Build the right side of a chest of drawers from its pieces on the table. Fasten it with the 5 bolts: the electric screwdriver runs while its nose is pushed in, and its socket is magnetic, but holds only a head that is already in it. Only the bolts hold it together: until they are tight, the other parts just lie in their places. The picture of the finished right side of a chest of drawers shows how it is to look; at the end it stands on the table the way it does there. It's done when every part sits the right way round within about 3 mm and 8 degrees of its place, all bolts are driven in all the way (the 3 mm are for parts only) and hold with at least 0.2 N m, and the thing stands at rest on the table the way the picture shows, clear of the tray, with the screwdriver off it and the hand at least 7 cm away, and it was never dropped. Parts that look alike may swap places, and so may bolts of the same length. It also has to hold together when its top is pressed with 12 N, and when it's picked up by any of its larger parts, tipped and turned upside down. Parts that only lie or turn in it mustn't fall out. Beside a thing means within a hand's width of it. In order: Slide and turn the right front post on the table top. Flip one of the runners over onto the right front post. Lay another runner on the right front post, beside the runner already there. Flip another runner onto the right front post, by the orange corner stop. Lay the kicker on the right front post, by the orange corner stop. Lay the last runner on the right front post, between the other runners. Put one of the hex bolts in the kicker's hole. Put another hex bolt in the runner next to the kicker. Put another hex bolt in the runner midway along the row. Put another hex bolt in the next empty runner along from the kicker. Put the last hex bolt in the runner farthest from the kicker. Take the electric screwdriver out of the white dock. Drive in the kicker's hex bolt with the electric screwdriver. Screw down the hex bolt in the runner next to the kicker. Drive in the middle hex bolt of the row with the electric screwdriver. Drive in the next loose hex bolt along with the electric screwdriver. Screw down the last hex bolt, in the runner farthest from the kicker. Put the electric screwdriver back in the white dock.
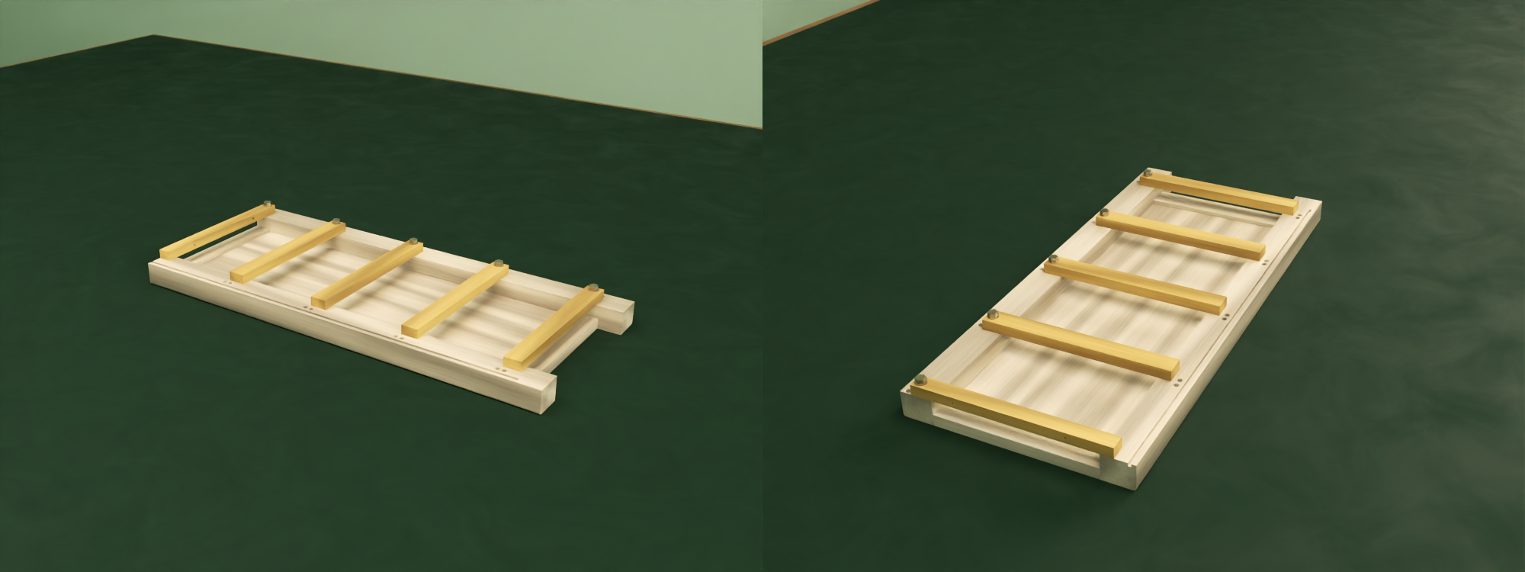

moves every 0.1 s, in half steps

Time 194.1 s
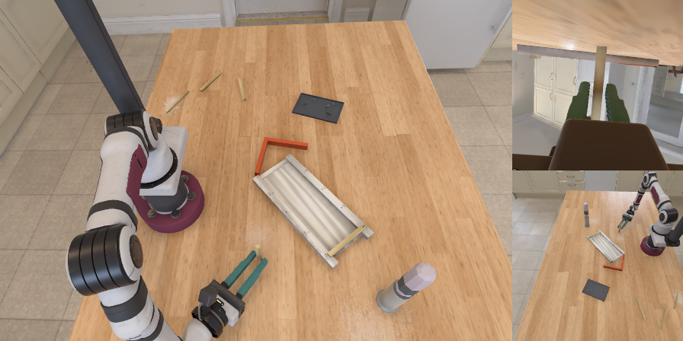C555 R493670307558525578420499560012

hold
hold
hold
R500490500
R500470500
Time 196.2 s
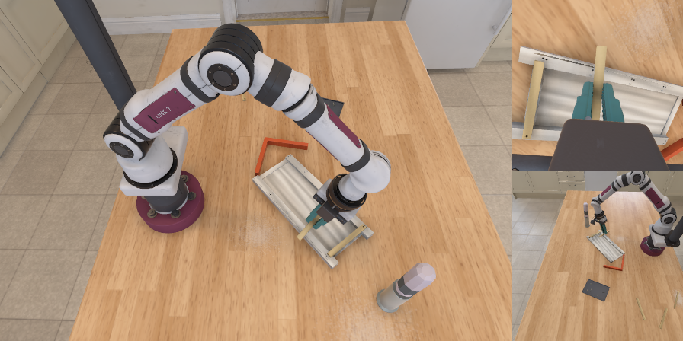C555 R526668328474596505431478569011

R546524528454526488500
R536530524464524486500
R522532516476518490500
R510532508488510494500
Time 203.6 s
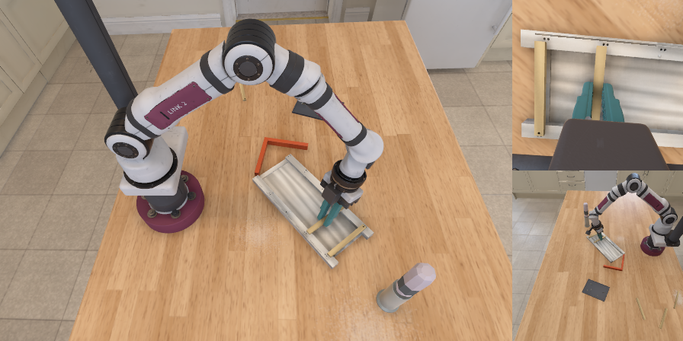C555 R533677332481597485442501581011

hold
R500504502500500500514
R500504502500500500513
hold
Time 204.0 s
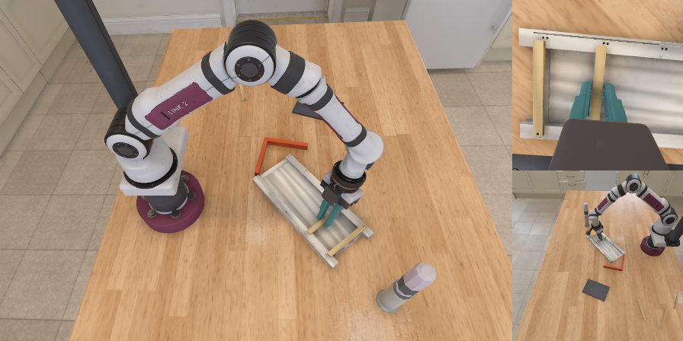C555 R533678333481597485442501581022

hold
hold
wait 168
R500492500
R500474502
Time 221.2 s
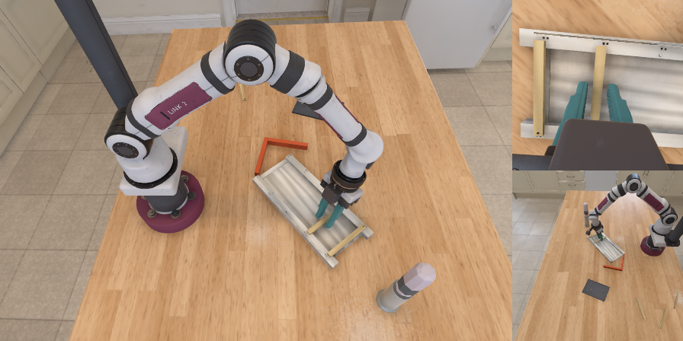C555 R533677333481597485442501581024

R500462520500496502500
R502466554498490504500
R503476582496482508505
R499488594496476510500
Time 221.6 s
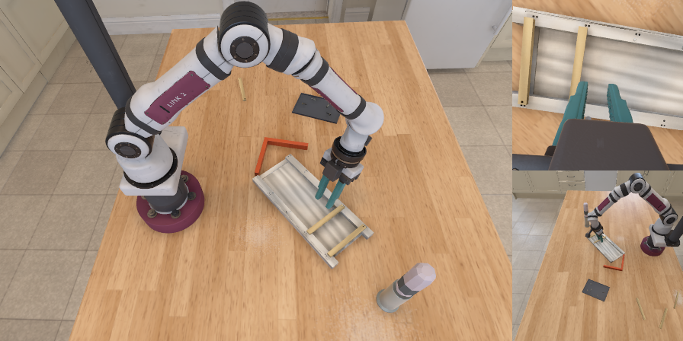C555 R533671345479596480434501575027

R497496598498474510503
R495500602498474508500
R493500602498474508500
R489500600498474506500
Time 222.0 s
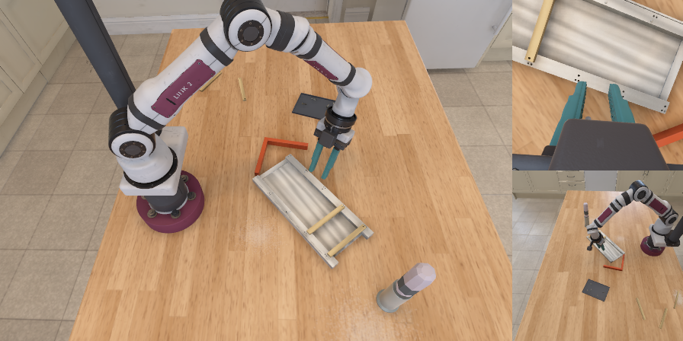C555 R532670366478594474421499561027

R485500598498474506500
R481502598498474506500
R479502598498474504503
R475502600498474504500
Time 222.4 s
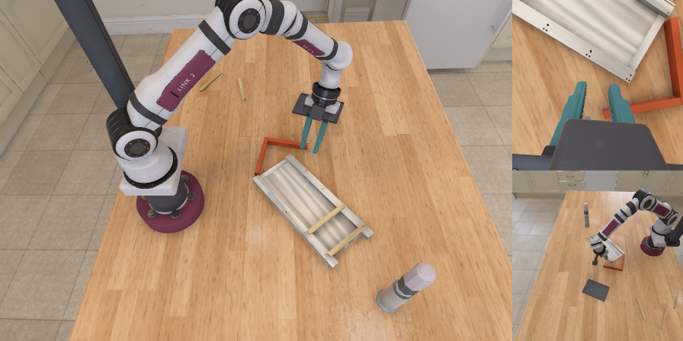C555 R528670386481592467411498545027

R471502600500474504504
R467504598500474502500
R465502596500476500500
R463502594500476500500
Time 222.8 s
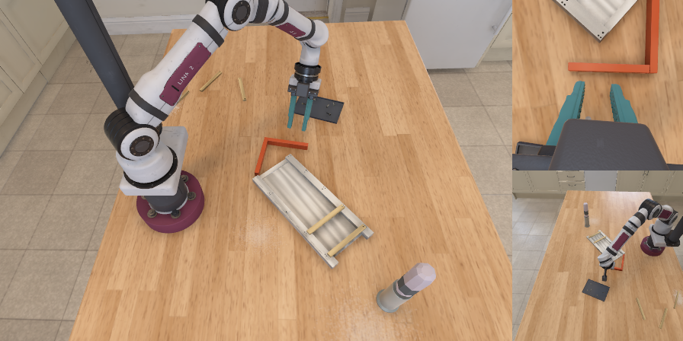C555 R520670406487592462404498528031

R461504590500476500500
R459508588500478500505
R455508588500478500503
R449506590500478500500
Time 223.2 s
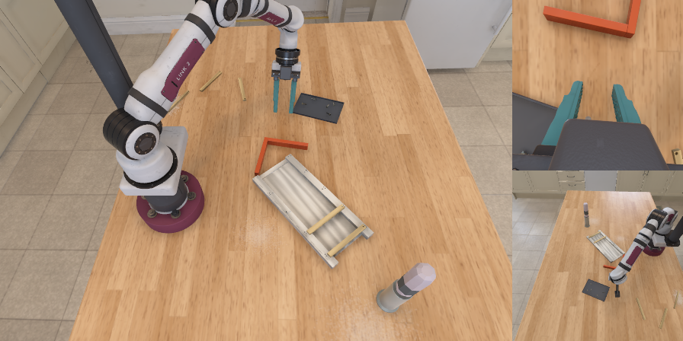C555 R511671425493591459401498512036

R445504590502478500500
R443506588504480500500
R441508584504480498500
R441508582504482498500
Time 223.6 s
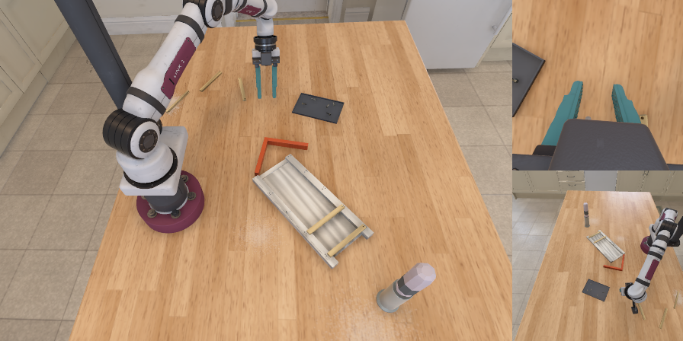C555 R499672443501592460400500497034

R436508580504482498500
R432508578504484498500
R434510572504486498500
R440510562504488500500
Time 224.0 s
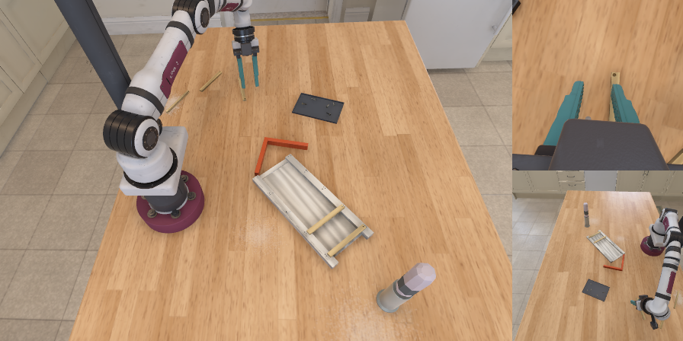C555 R485674458507592462401501486034

R452512548504492500500
R466516532
R482516518
R492508508
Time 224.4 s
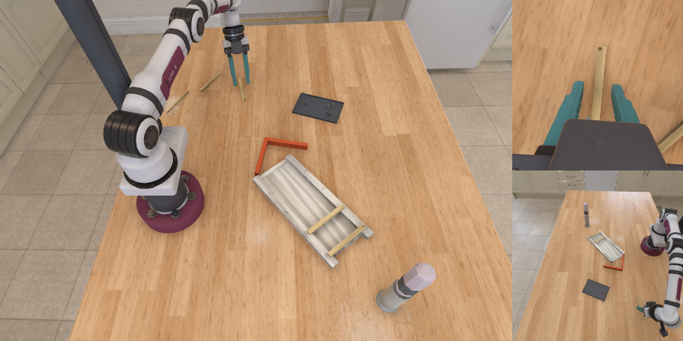C555 R479676463508592463401502483034

hold
hold
hold
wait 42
R500502500500500500491
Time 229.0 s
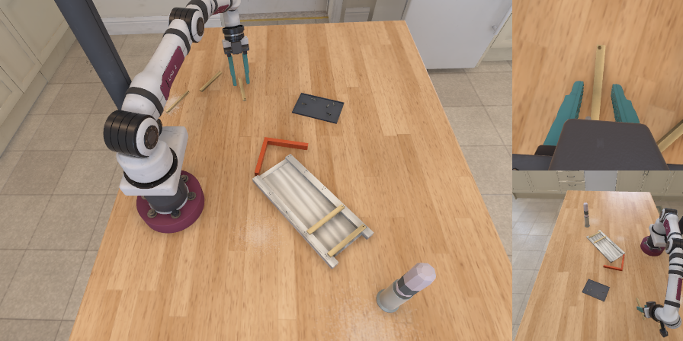C555 R479676464508593463401501483034

R500508496
R502516488500500500496
R502520488
R500522494
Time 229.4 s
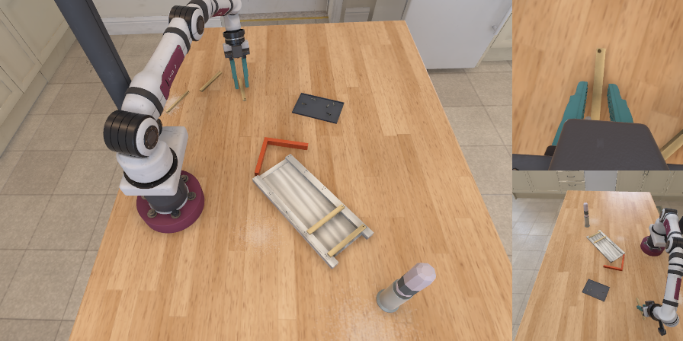C555 R479679462508593463401501484024

R498518498
hold
hold
R500500500500500500476
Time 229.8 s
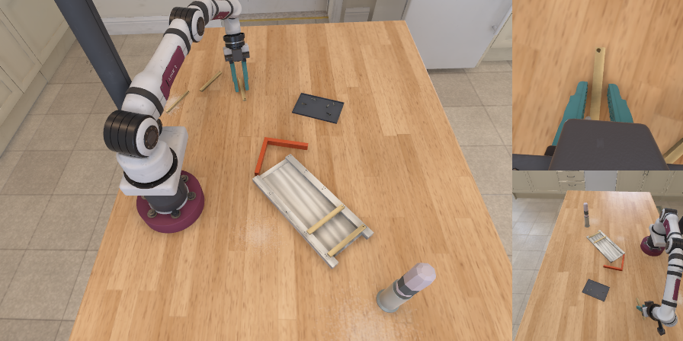C555 R479682462508593463401501484024

hold
hold
hold
hold
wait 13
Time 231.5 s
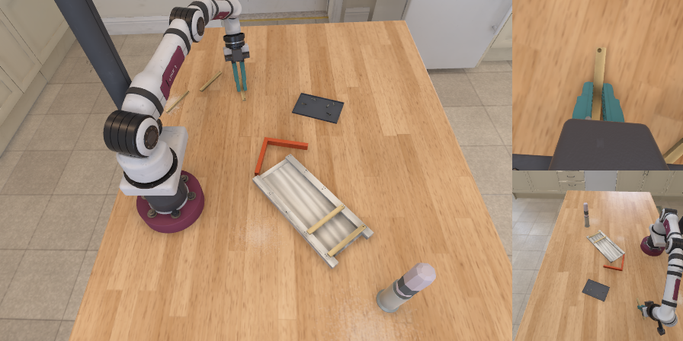C555 R479682462508593463401501484011

R500494500
R500476500
R502456500502500504500
R508444498506494518500
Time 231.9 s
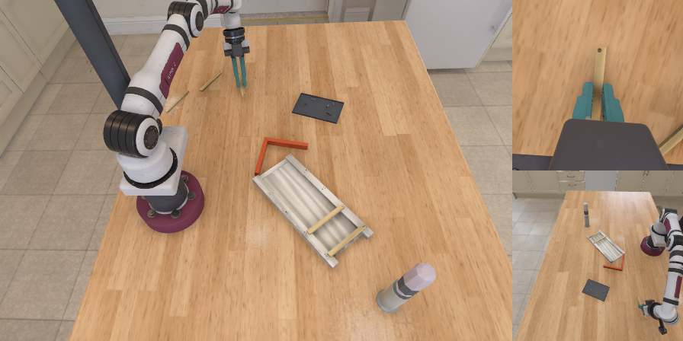C555 R479677462507593464401501483011

R516442494510488536500
R520450494518484550500
R524462494524480556500
R526472494532478556500
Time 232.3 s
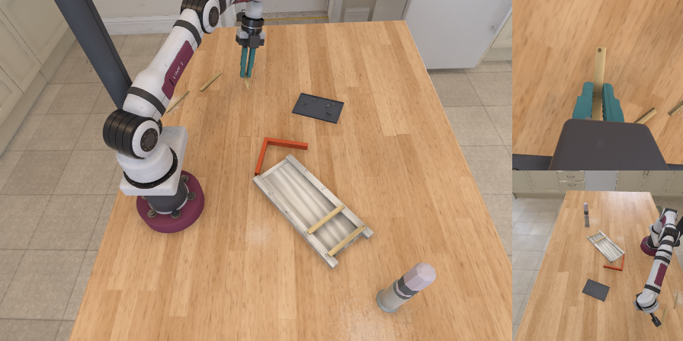C555 R483666461480595475408473471011

R528478492538478554500
R530486492544480550500
R530490494548480546500
R530494494552482542500
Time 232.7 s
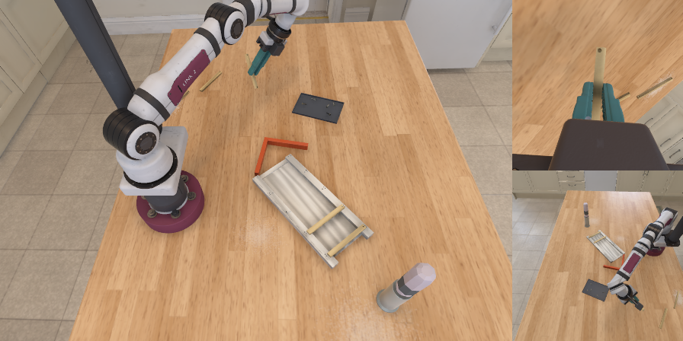C555 R489663459449586498428456447011

R528496496556484538500
R526502496560486534500
R526508498562488530500
R524512500564492526500
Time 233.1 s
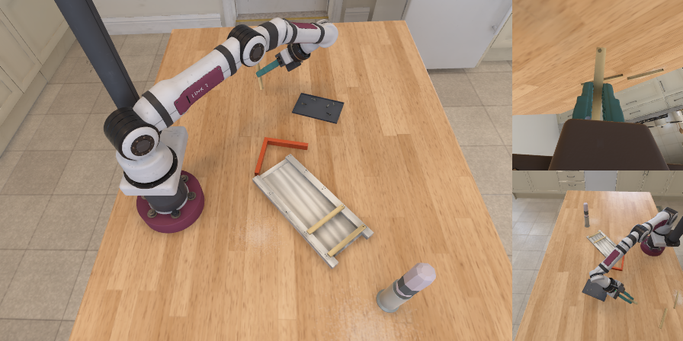C555 R496663458427563527446471421011

R522514500562496522500
R518516500556500516500
R512518500546502512500
R506522500530502506500
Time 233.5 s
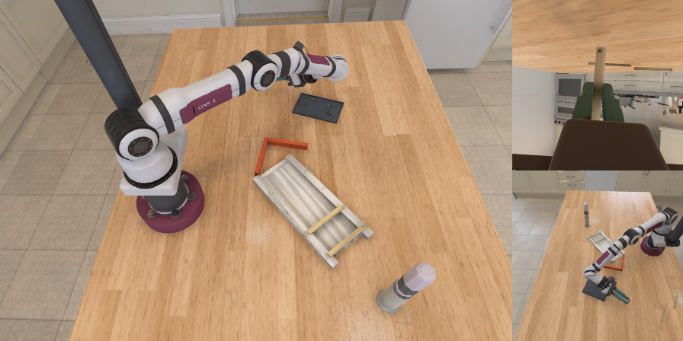C555 R499667458421540547448496415011

R504520500514502504500
R502512500
hold
R500500500500500498500
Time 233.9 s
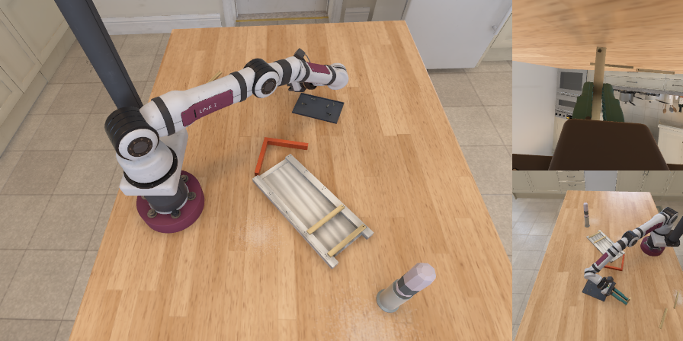C555 R500669458421537549447499415011

hold
hold
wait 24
R500502500
R500504500502500500500
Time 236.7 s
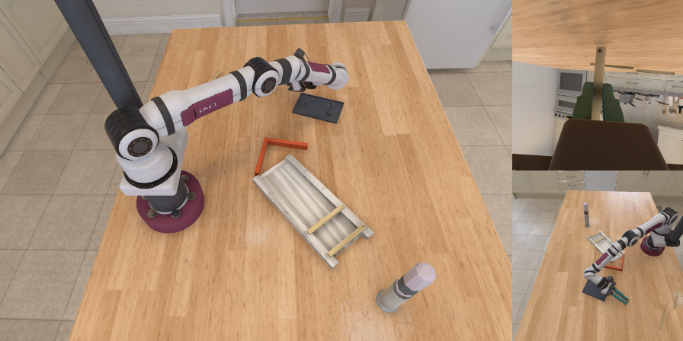C555 R500669458421538549447499415011

R500504502
hold
R500504500
hold
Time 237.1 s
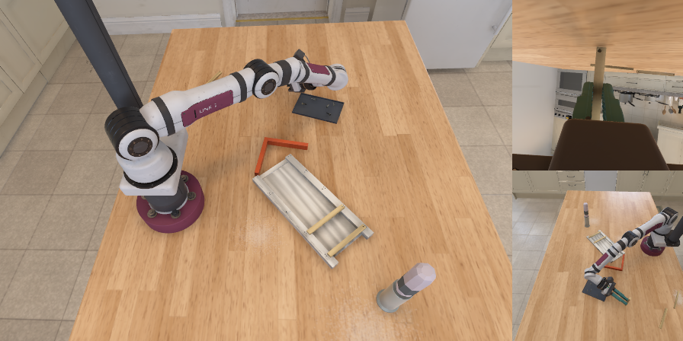C555 R500669458421538549447500415011

R502504500500500500515
R502502500500500500513
hold
hold
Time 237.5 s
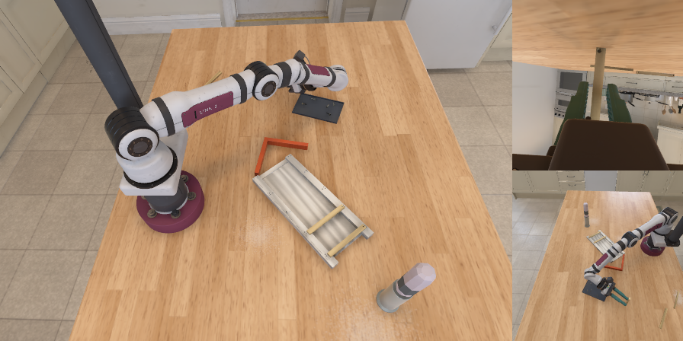C555 R500670458421537549447500415024

hold
hold
R500500500496500494500
R500498500488500484500
R502494500480500468500
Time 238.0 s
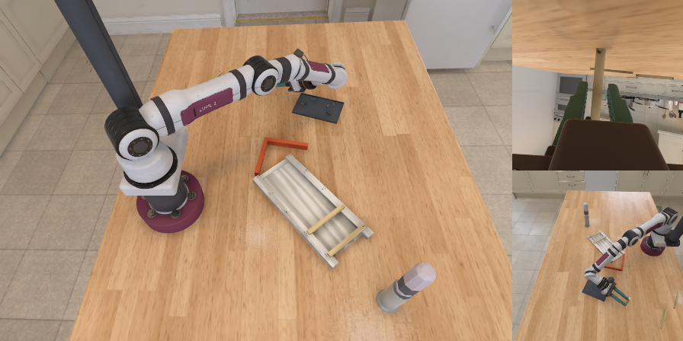C555 R500670458423543548447500415024

R502494498472500454500
R502494498466500444500
R502496500462498438500
R502496500460498436500
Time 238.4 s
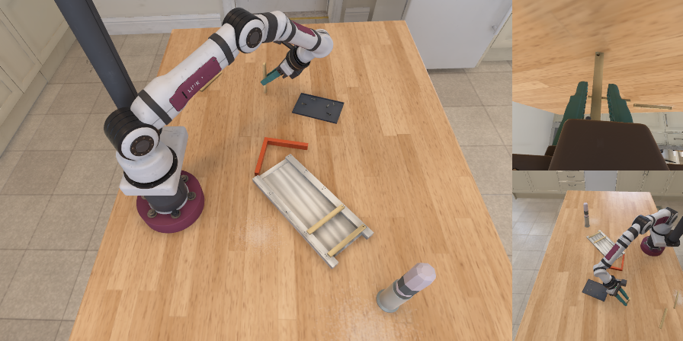C555 R499669458446577534447500415024

R502496500462500436500
R502496502462500436500
R500496502462498436500
R498498502462498436500
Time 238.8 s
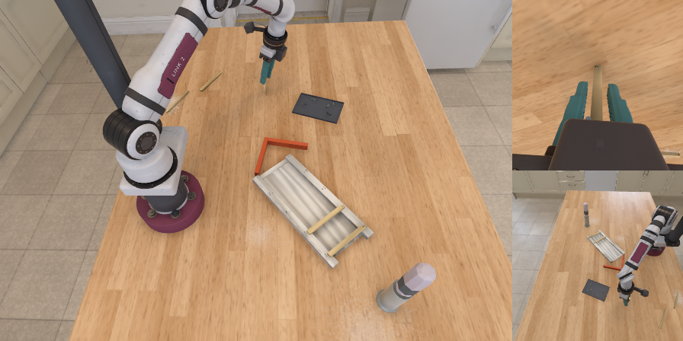C555 R499669458487599509447501415024

R498500504462500436500
R500500504462500436500
R502502502460500436500
R500502502464500438500
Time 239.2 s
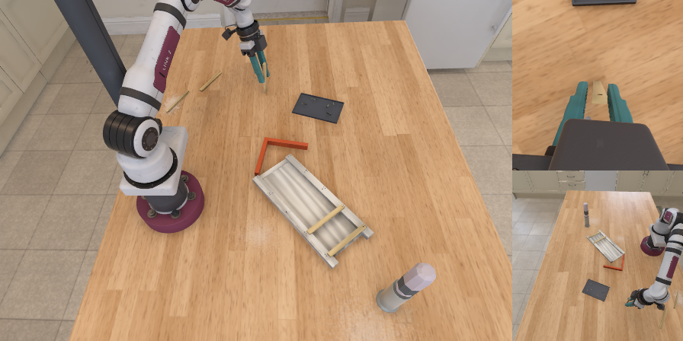C555 R498669459531594482448501415024

R500504502468500444500
R500504500474500456500
R500502498480502468500
R500502498488500478500
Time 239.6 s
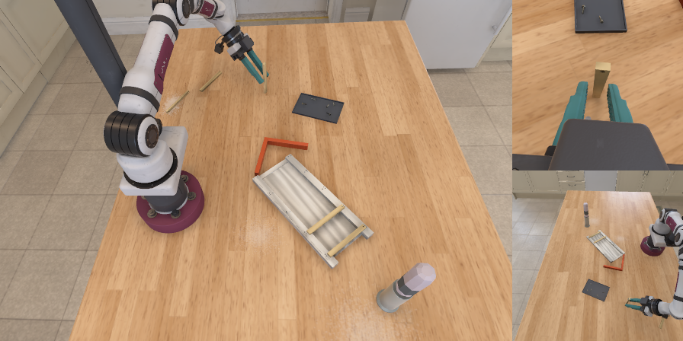C555 R498669459556576468448501414024

hold
hold
hold
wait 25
R498500500500500500476
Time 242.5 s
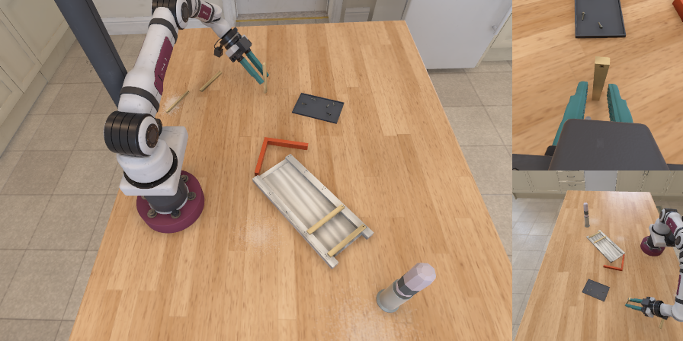C555 R498670459561571465449502414024

hold
R500500500
hold
hold
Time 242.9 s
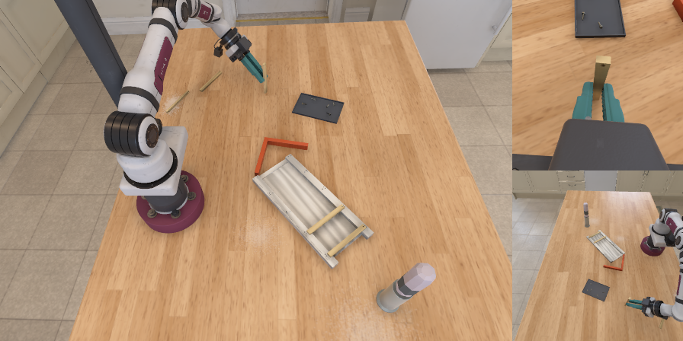C555 R498670459561571465449502414011

hold
R500490500
R500472500
R504462486492496506500
R510464462480490516500
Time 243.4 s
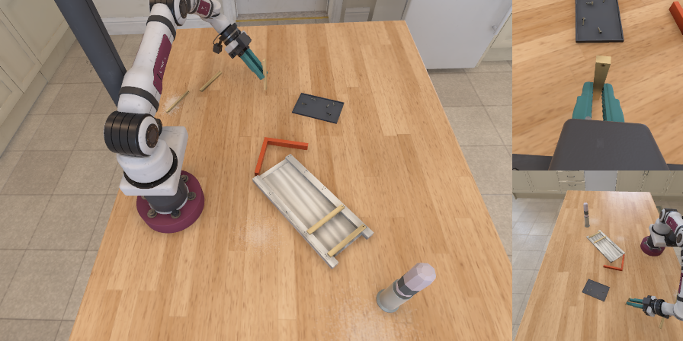C555 R498665458561571465450500413011

R514476442470484526500
R516486430462482534500
R516494424460482538500
R516498420462482540500
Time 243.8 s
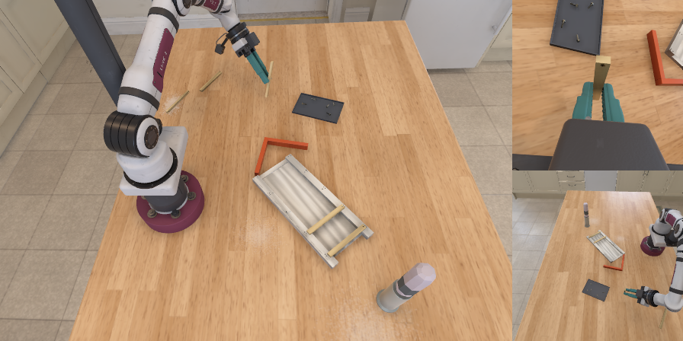C555 R501662445550574455465470411011

R515500418466484542500
R515502416468486544500
R513502414470488544500
R511506414474488544500
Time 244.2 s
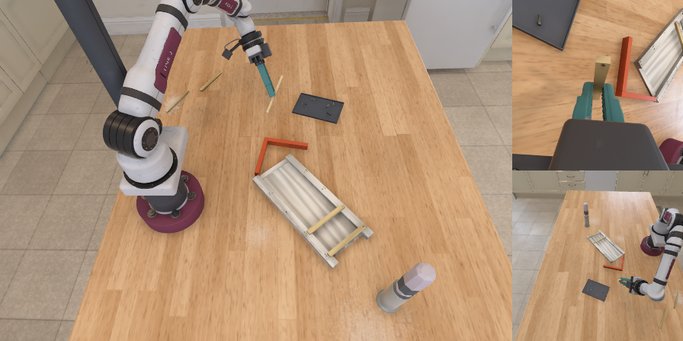C555 R504662430534576445485446417011

R511508412478490546500
R511506410480492546500
R511506410484494548500
R509508412488496548500
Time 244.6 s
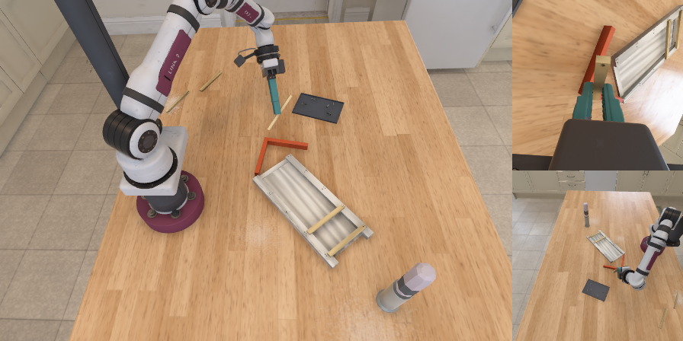C555 R507663412514575436511434426011

R509510412494496548500
R509510412498498550500
R509510412502500550500
R509512412506500550500
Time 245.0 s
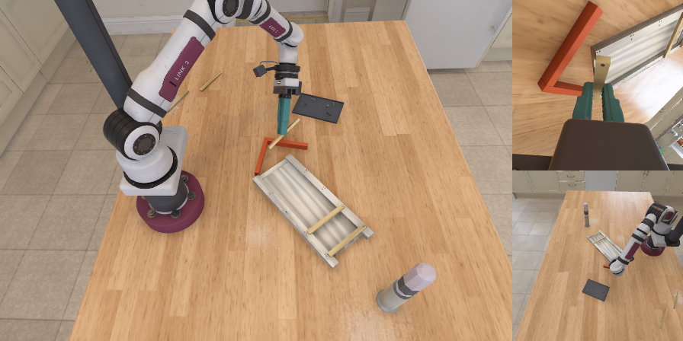C555 R509665392485574434537443427011

R507514414512500550500
R505516416518500548500
R503518418524500546500
R504518424530500544500
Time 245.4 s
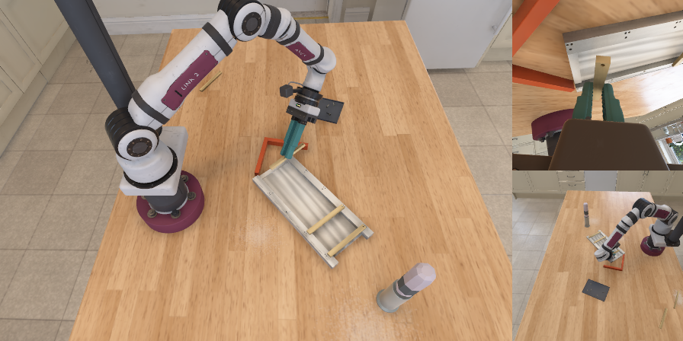C555 R511668374459572444553469421011

R504520434532500540500
R504524448530498532500
R502526462520496520500
R500528476510498508500
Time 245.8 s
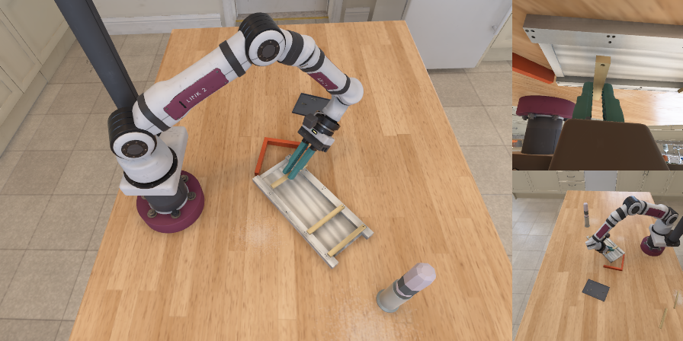C555 R512672363443571459558499418011

R500522488
R500512496
hold
hold
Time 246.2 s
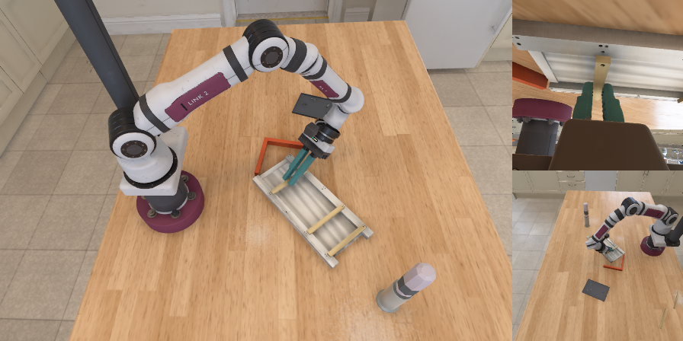C555 R512675361442571459558500418011

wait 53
R500502500
R500504500
R500504500
R500504500
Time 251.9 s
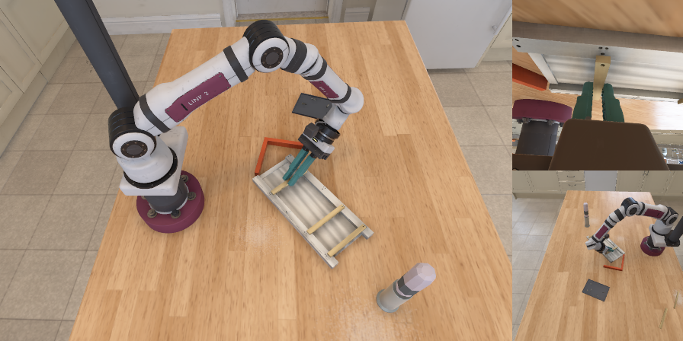C555 R512676361442571459558500418011

R500504500
R500504500
R500504500500500500514
R500504500500500500513
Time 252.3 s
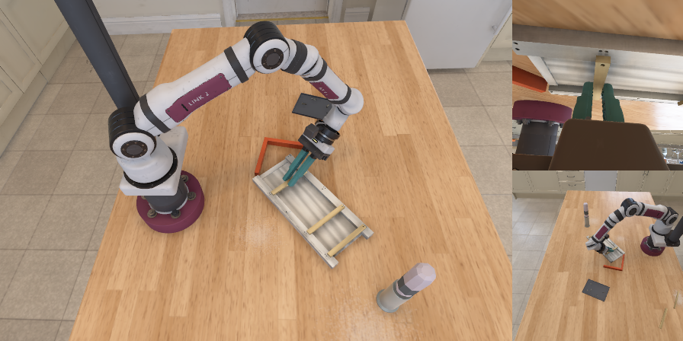C555 R512677361442571459558500418011

hold
hold
hold
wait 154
R500496502
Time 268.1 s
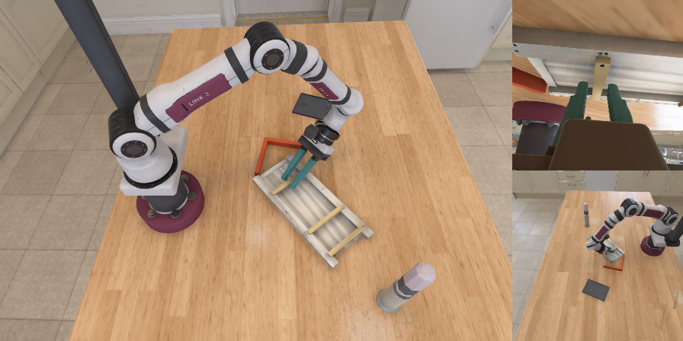C555 R512677361442571459558500418024

R500480502
R500464506498504498500
R496464524490516490500
R492474542480528484504
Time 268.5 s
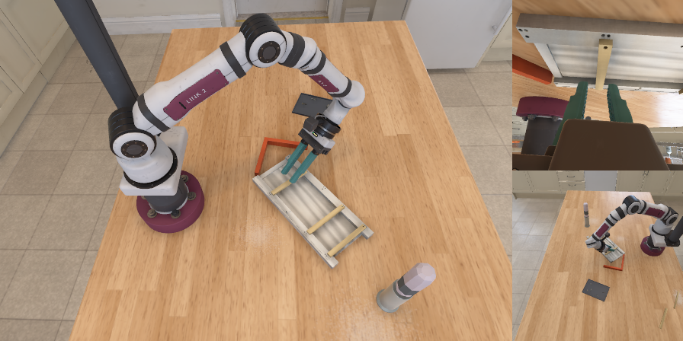C555 R512671364443572460554496416024

R488486554470538478500
R486494560466544474500
R484496564466544472500
R480496568468540474500
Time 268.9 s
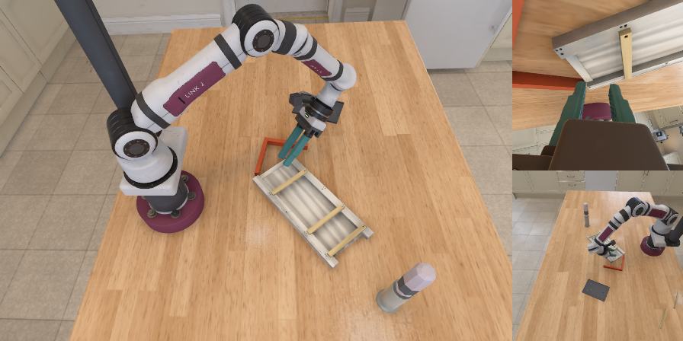C555 R509669376444573460525468409028

R476498572470538474500
R472500574470538474500
R468500578470536474500
R464500578472534474504
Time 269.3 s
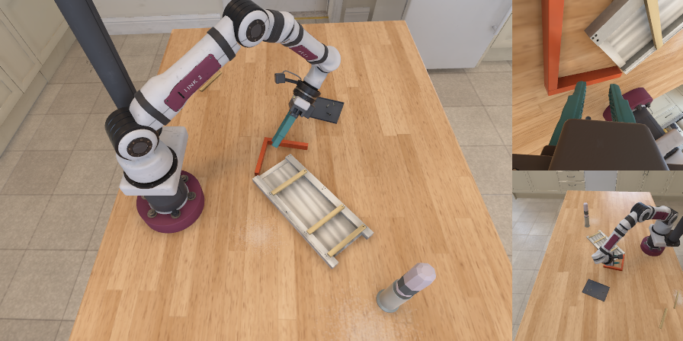C555 R503669392447573457493446416028

R460502576474532474500
R458502576474530474500
R452504576474530474500
R448504576476530474500
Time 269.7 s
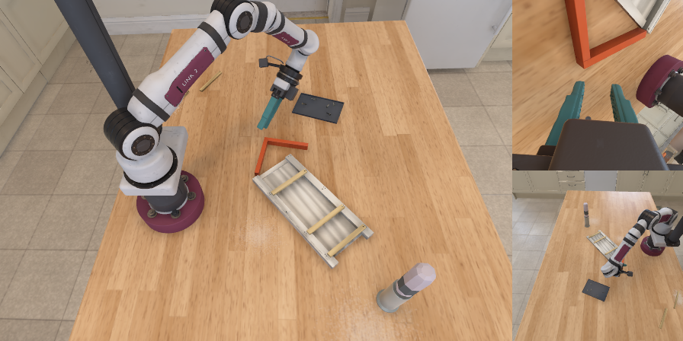C555 R494670407452574453465434433032

R442504572478528474500
R440506568480528474500
R438506564480528474500
R434502564480528472504
